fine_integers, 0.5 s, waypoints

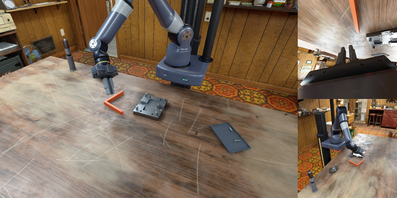R 508 -181 879, 48 53 -70, -88 31 -36, 13. Base. Camera 1022 234 1318, -73 -32 -60, -41 91 2
50842,-18127,87864,-14885,18286,1468,1280,0,0,0

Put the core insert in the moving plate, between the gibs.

50815,-18168,87855,-14886,18268,1460,1280,3799,-7381,2
